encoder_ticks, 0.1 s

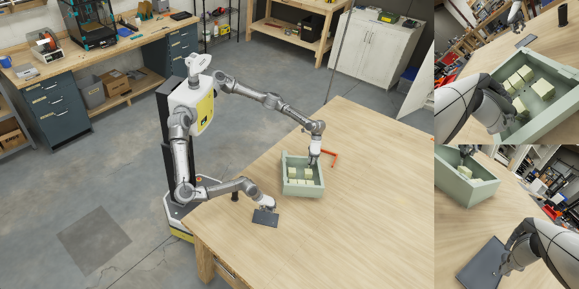R joints 28 53 -45 105 37 -55 33, 644 -288 82, 0 -1 -100, 94 34 0, 1, tips 18 38 122, 19 63 124, 7 47 80, -11 44 71. L joints 62 31 -48 55 86 -67 -50, 781 169 127, 0 8 -100, -26 96 8, 21, tips 15 -31 133, 26 -68 134, 6 -69 133, -11 -46 60. Torso joints 773. Base. Camera 844 -1337 1554, -32 66 -68, 91 42 -1
2367,2651,1541,3248,2474,1426,2423,1,18,38,122,19,63,124,7,47,80,-11,44,71,2753,2396,1497,2676,3031,1283,1474,21,15,-31,133,26,-68,134,6,-69,133,-11,-46,60,773,0,0,2048

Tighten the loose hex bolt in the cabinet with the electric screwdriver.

2365,2652,1541,3251,2472,1426,2424,1,18,38,122,19,62,124,7,47,80,-11,44,71,2764,2422,1486,2717,3045,1279,1503,6,7,-66,118,24,-55,130,6,-52,125,-11,-46,61,774,0,0,2048
